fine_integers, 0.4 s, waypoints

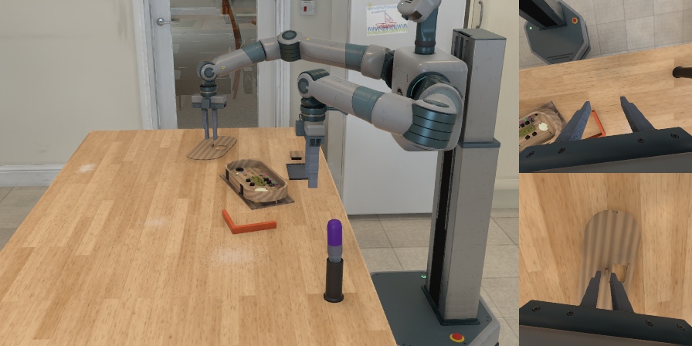R 758 -397 812, -2 3 -100, -96 28 3, 22. L 454 394 942, 1 0 -100, 0 100 0, 70. Base. Camera 646 1947 1562, -3 -93 -36, -100 4 -1
75834,-39736,81247,-18870,25109,569,2224,45445,39426,94172,49,31312,-18,7034,0,0,0

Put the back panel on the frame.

75584,-39790,78739,-18681,25180,502,2224,45438,39424,94157,-29,31318,26,7034,22,35,2
